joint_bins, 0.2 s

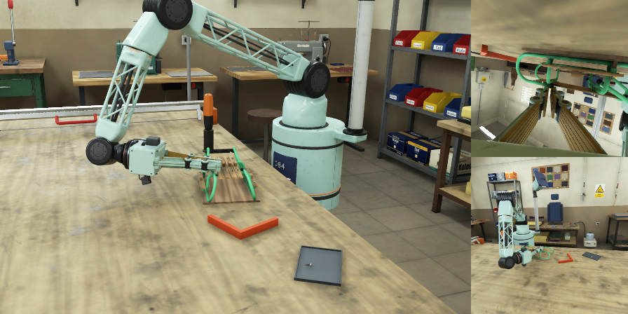R joints 5 63 93 45 103 15, 638 179 97, -65 75 -7, -75 -66 -2, 6. Torso joints 9. Base. Camera 1497 1235 547, -64 -71 -30, -75 66 1

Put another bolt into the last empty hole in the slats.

128 129 128 128 128 128 0 128 128 128 128
